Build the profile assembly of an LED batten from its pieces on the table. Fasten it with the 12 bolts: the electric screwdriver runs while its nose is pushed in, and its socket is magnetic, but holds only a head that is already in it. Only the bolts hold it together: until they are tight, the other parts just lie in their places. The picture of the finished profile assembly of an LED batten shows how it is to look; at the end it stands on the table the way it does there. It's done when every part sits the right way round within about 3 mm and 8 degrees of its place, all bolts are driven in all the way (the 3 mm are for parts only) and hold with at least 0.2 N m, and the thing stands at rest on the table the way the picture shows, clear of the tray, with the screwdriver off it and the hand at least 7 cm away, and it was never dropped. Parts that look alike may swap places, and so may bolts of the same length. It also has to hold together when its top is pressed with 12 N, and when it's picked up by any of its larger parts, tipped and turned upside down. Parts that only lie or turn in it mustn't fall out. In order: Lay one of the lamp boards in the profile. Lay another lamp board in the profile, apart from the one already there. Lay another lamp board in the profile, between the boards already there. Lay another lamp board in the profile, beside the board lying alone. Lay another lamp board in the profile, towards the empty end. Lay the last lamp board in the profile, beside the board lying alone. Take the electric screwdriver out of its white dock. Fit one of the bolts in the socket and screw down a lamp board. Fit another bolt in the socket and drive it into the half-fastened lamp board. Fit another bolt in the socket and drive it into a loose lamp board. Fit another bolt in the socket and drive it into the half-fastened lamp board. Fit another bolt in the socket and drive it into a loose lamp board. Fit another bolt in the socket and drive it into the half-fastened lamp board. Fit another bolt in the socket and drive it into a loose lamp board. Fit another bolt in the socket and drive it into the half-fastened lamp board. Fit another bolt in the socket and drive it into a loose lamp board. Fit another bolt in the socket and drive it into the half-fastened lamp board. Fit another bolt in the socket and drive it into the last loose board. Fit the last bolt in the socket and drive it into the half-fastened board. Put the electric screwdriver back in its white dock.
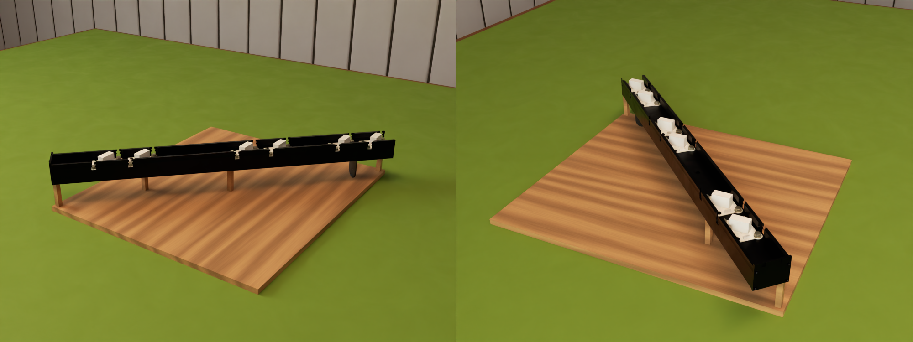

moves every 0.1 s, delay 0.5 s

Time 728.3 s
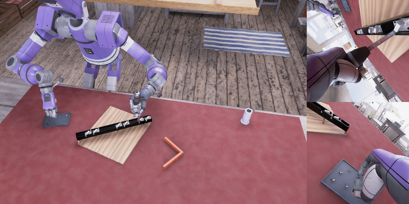C544 R364758491501600501514501401003t518534607i518561608m507543574r490540566e298722557 L482725457500519402599484496000t537435603i520465571m505465570r491469566e500730572

R501501503501513501500
R500500501 Li502492483m501492486
R500500500500501500500 Lr500488484
hold
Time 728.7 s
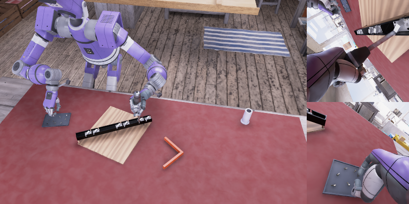C544 R364758493502600501471501404003t518534607i518561608m507543574r490540566e306727554 L482725457500519402599484497000t537435602i519465571m505465570r491469566e500730572

hold
hold
hold
Lt497493495m500492486
